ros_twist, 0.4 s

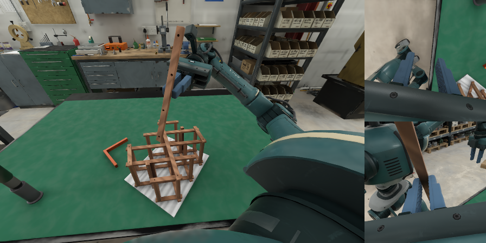R 345 -188 435, -48 87 -14, 86 50 12, 13. L 401 289 273, 0 0 -100, 76 -64 0, 37. Base. Head -35 38. Camera 100 -49 565, 65 -45 -61, -57 -82 0

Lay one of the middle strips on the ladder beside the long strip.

right_twist: {linear: {x: 0.009, y: 0.006, z: -0.019}, angular: {x: -0.20, y: 0.15, z: -0.01}}
right_gripper: {position: 0.000}
left_twist: {linear: {x: 0.000, y: 0.000, z: 0.000}, angular: {x: 0.00, y: 0.00, z: 0.00}}
left_gripper: {position: 0.037}
cmd_vel: {linear: {x: 0.000, y: 0.000}, angular: {z: 0.000}}
head: {pan: 0.00, tilt: 0.00}
